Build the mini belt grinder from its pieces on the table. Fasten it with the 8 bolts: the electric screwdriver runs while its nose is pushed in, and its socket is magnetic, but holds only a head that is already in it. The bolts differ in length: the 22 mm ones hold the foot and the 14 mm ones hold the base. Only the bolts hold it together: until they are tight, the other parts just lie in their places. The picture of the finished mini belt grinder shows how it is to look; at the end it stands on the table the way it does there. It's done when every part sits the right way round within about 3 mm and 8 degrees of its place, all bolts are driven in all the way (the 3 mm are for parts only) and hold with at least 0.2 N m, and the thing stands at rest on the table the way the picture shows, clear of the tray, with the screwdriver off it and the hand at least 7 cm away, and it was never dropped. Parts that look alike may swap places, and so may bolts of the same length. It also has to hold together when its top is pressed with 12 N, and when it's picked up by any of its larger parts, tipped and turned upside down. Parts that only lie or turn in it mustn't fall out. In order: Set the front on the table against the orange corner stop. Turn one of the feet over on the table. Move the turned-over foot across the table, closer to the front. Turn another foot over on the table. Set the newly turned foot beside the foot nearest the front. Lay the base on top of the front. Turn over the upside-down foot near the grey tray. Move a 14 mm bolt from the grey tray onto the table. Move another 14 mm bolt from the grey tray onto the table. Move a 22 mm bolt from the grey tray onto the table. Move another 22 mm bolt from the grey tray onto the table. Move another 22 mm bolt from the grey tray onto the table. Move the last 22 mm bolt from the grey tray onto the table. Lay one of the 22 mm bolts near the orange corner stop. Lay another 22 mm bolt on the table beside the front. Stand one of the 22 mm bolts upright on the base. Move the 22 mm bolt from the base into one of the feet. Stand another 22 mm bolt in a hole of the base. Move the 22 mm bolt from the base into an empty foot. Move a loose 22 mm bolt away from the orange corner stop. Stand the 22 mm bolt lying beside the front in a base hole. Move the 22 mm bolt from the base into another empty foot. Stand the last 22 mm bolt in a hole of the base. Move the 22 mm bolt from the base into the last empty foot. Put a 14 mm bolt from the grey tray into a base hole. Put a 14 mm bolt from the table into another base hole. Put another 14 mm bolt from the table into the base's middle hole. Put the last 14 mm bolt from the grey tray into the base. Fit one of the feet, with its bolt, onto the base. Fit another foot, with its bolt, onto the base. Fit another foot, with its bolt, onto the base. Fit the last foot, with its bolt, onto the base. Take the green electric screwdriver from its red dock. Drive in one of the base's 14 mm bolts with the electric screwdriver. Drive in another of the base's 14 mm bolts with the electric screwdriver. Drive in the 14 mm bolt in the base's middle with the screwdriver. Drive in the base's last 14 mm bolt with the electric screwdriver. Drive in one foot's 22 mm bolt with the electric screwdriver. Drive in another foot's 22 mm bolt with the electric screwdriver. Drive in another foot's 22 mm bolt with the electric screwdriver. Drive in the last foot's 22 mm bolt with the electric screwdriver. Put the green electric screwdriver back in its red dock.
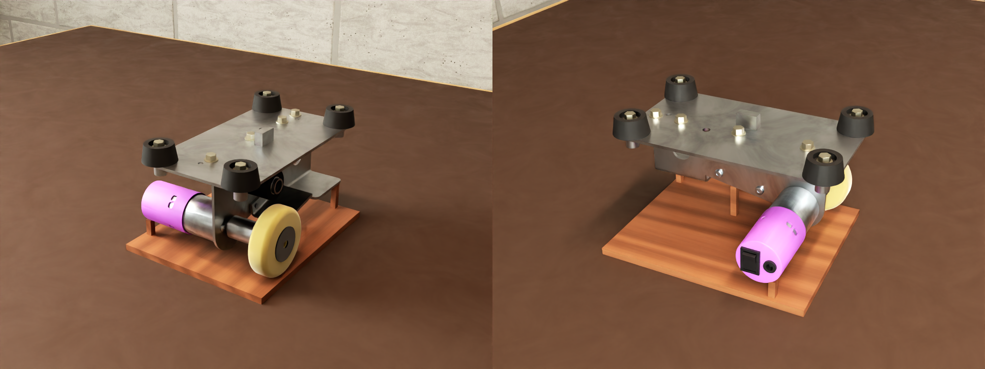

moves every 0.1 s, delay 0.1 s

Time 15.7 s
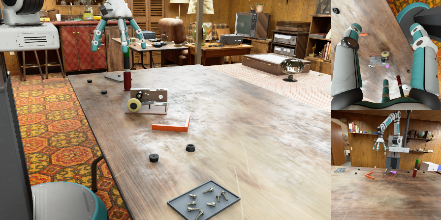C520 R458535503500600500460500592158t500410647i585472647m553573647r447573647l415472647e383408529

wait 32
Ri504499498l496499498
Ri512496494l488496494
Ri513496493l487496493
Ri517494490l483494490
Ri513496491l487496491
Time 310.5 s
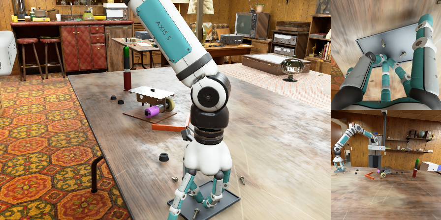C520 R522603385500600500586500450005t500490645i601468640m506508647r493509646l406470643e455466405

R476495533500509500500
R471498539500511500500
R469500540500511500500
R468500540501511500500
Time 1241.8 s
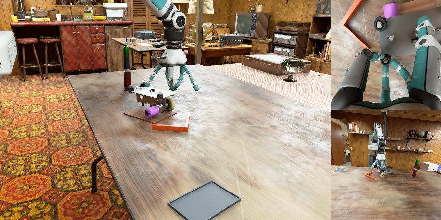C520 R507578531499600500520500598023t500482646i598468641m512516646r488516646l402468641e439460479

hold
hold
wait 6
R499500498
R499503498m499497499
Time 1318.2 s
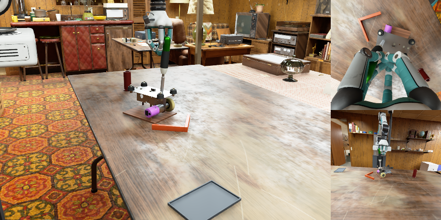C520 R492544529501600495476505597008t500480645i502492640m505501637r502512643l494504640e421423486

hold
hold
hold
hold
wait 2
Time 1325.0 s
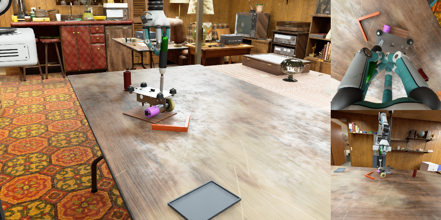C520 R490544529501600495476505597008t500480645i502492640m505501637r502512643l494504640e420422486

hold
hold
hold
hold
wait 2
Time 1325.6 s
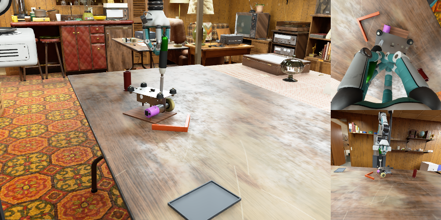C520 R490544529501600495476505597008t500480645i502492640m505501637r502512643l494504640e420422486

hold
hold
hold
hold
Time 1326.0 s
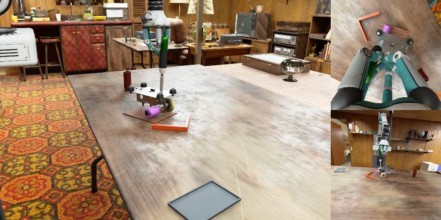C520 R490544529501600495476505597008t500480645i502492640m505501637r502512643l494504640e420422486

hold
hold
hold
hold
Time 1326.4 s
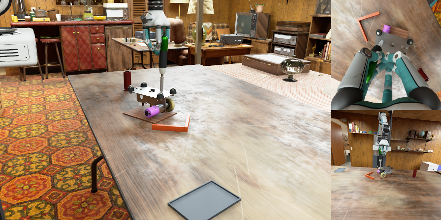C520 R490544529501600495476505597008t500480645i502492640m505501637r502512643l494504640e420422486

R499499499
R498499499
hold
hold
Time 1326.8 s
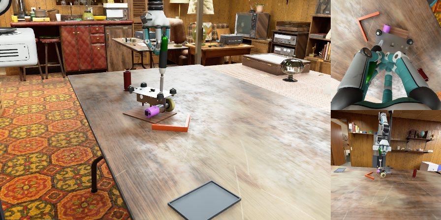C520 R490544530501600495476505597008t500480645i502492640m505501637r502512643l494504640e420422486

hold
R499499499
R498499499
hold
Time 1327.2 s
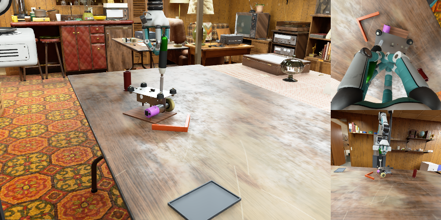C520 R490544530501600495476505597008t500480645i502492640m505501637r502512643l494504640e420422486

hold
hold
hold
hold
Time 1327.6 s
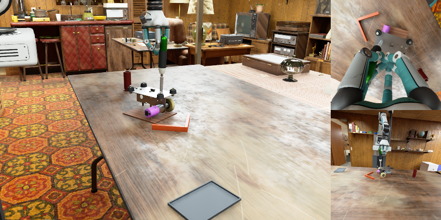C520 R489544530501600495476505597008t500480645i502492640m505500637r502512643l494504640e420422486

hold
hold
hold
hold
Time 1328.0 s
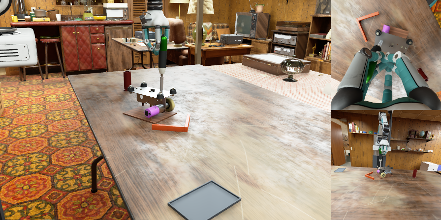C520 R489544530501600495476505597008t500480645i502492640m505500637r502512643l494504640e420422486

hold
hold
hold
hold
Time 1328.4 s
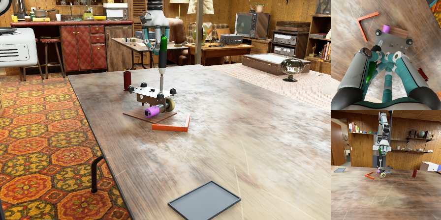C520 R489544530501600495476505597008t500480645i502492640m505500637r502512643l494504640e420422486

hold
hold
hold
hold
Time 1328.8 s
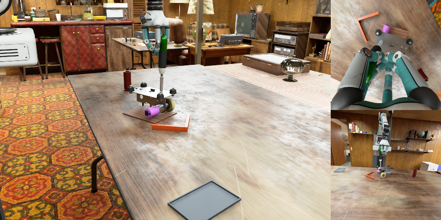C520 R489544530501600495476505597008t500480645i502492640m505501637r502512643l494504640e420422486

hold
hold
hold
hold
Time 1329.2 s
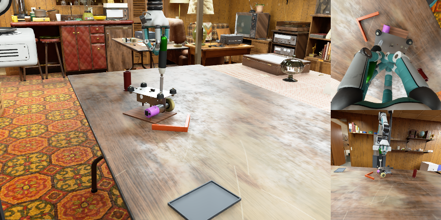C520 R489544530501600495476505597008t500480645i502492640m505501637r502512643l494504640e420422486

hold
hold
hold
hold
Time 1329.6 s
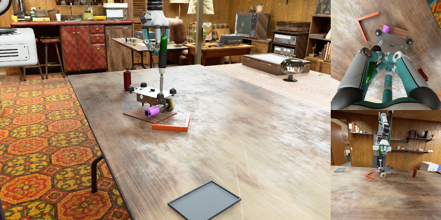C520 R489544530501600495476505597008t500480645i502492640m505500637r502512643l494504640e420422486

hold
hold
hold
hold
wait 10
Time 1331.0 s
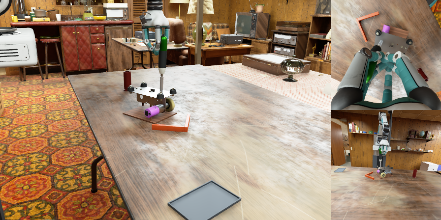C520 R489544530501600495476505597008t500480645i502492640m505500637r502512643l494504640e420422486

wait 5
R499499499
R498499500
R497499500
R497499499
R497499499
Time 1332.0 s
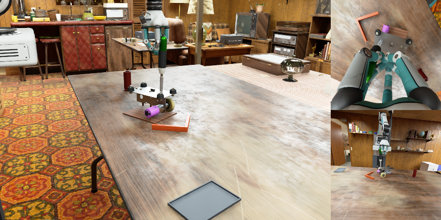C520 R489544530501600495476505597008t500480645i502492640m505500637r502512643l494504640e419422486

hold
hold
hold
hold
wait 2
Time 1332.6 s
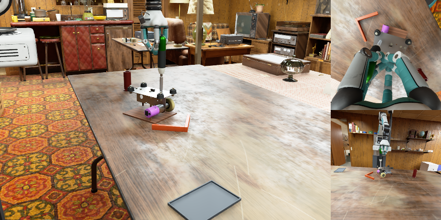C520 R488544530501600495476505597008t500480645i502492640m505500637r502512643l494504640e419422486

hold
R500500499i492506493r507483488l511500493
Rt500508495i499504498m498503501r502490493l503497498
Rt500487501i523496506m513522509r487511503l479490506
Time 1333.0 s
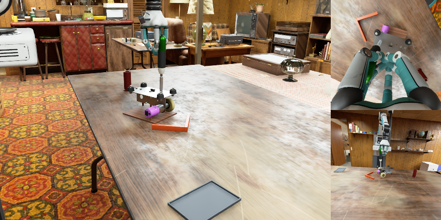C520 R488544530501600495476505597009t500480645i502492640m505500637r502512643l494504640e419422486

R499499498t500467502i546489508m526541510r472531505l456483508
Rt500469502i549491507r471533503l460483506
Rt500474500i536494502m520530502r475525501l464485501
Ri518498499m510515499l483492499
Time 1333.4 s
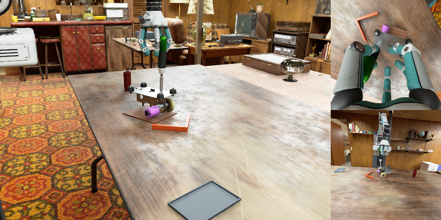C520 R488544530501600495476505597068t500454648i537484648m524532648r480535648l461490648e419422486

hold
Rl498499500
hold
hold
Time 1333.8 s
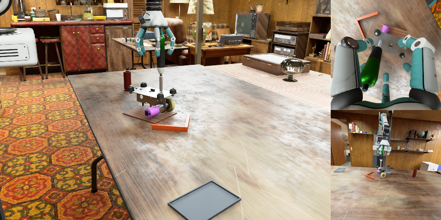C520 R488544530501600495476505597099t500442647i555482647m534546647r466546647l445482647e419422486

hold
hold
hold
hold
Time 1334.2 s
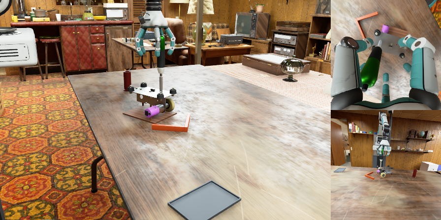C520 R488544530501600495476505597100t500442647i555482647m534547647r466547647l445482647e419422486

hold
hold
hold
hold
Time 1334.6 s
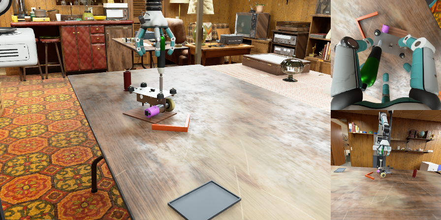C520 R488544530501600495476505597100t500442647i555482647m534547647r466547647l445482647e419422486

hold
hold
hold
hold
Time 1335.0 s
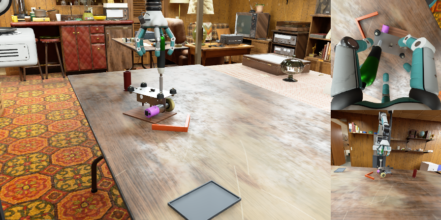C520 R488544530501600495476505597100t500442647i555482647m534547647r466547647l445482647e419422486

hold
hold
hold
hold
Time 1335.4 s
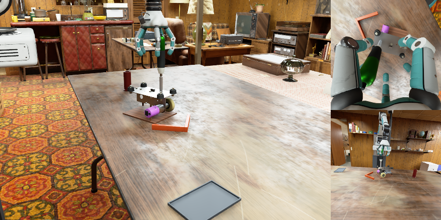C520 R488544530501600495476505597100t500442647i555482647m534547647r466547647l445482647e419422486

hold
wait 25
R501499498
R504500496501500501500
R506500494502500501500
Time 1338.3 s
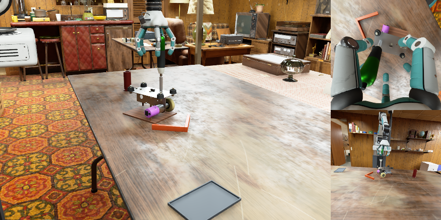C520 R489544530501600495476505597100t500442647i555482647m534547647r466547647l445482647e419422486

R507500494502500501500
R507500495
R507499495501500501500
R507499494502500501500
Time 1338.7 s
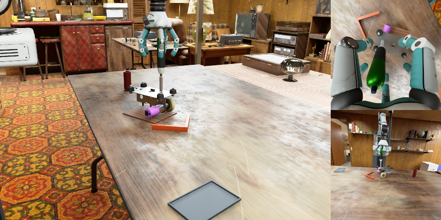C520 R492545528499600498476502597100t500442647i555482647m534547647r466547647l445482647e421423486

R507499494502500501500
R506501495501500501500t500503500i497501500m498498500r502497500l503501500
R503503497t500507500i494502500m496495500r504495500l506502500
R501504499t500510500i491503500m494492500r506492500l509503500
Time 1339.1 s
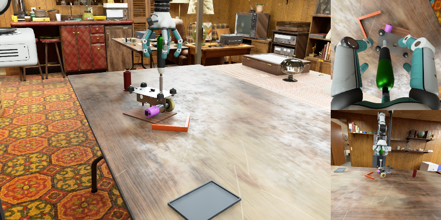C520 R494545527498600499476500597099t500442647i555482647m534547647r466546647l445482647e423424485

R500502499t500511500i489504500m493491500r506491500l511503500
Rt500511500i489504500m493490500r507490500l511504500
Rt500511500i489504500m494491500r506491500l511504500
Rt500505499i493502499m496494499r504494499l507502499
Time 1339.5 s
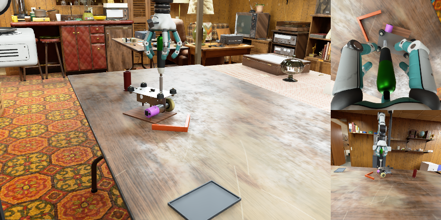C520 R495546527498600499476500597071t500457647i542487647m526536647r474535647l458486647e424425485

Rt500511496i485505495m491487495r509487495l515505495
Rt500517494i477507491m486481491r514480491l523507491
Rt500516495m487483492r513482492
Rt500493503i509497504m505507504r495508504l492497504
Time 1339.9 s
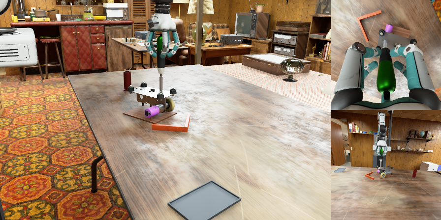C520 R495546527498600499476500597035t500472642i523493641m514520641r486519641l477492641e424425485

Ri517494507m510514507r490515507l484495507
Rt500487504i518494506m511515506r489516506l483494506
Rt500496502i507498502m505506502r495506502l493498502
Ri501500500m501502501l499500500
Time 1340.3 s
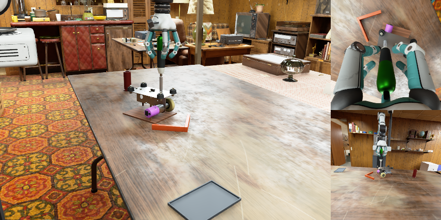C520 R495546527498600499476500597060t500462646i537488647m522530646r478531647l464488647e424425485

hold
Rr501499500
hold
Ri499500500
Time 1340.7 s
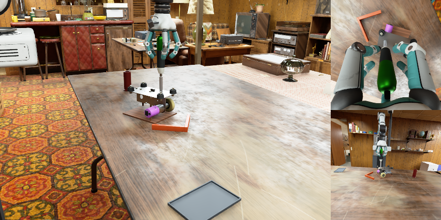C520 R495546527498600499476500597061t500462647i537488647m522531647r477531647l464488647e424425485

hold
hold
hold
hold
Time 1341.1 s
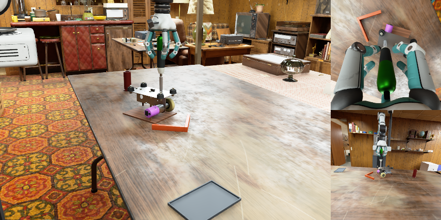C520 R495546527498600499476500597060t500462647i536488647m522531647r478530647l464488647e424425485

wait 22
Rt500503500i498501500m499498500r501498500l501500500
R500501498t500502500i499501500r501499500
R500503498t500506498i493502498m496493498r505494498l507502498
R501504498t500511496i485505495m491487495r509487495l515505495
R501505498t500515494i480506492m488483492r512483492l520507492
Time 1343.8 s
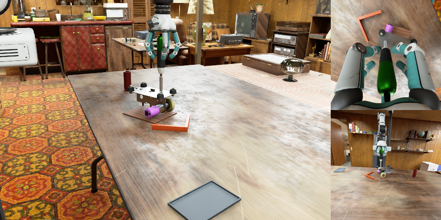C520 R495547527498600499476500597055t500465647i534489647m521529647r479529647l465489646e425425485

R500505499t500497501i503499501m502503501r498503501l498499501
R499504499t500492503i510497504l491497504
R499504499i514496505m508511505r492512505l487496505
R500504498i505498502m503505502r496505502l494498502
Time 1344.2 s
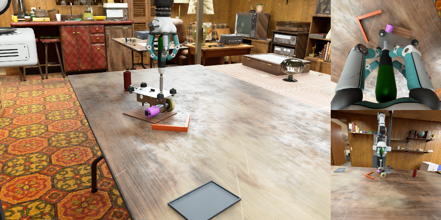C520 R495549526497600499476500597043t500469645i528491645m517523645r483523645l473491645e426426486

R499499499r499501501l498500501
R499498499i499500500
Rl501500500
hold
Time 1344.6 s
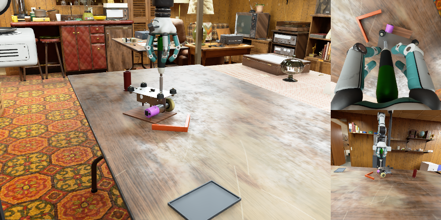C520 R495550527498600499476500597052t500466646i533489647m520528647r480528647l467490647e426426486

hold
hold
hold
hold
